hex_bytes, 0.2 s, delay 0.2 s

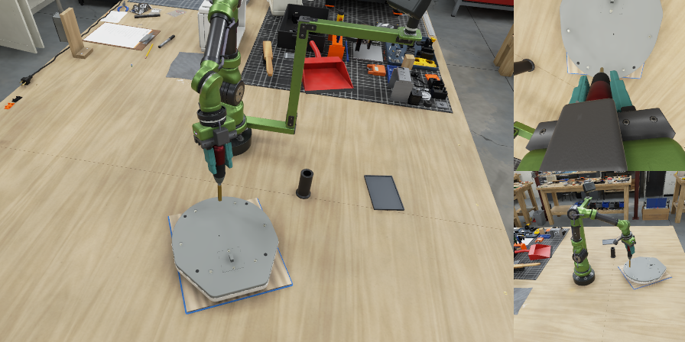R -63 675 700, 13 97 -22, -85 0 -52, 35. Camera 896, 3 70 71, 100 -5 0

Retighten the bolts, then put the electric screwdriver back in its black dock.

81B78D81A800800800B62
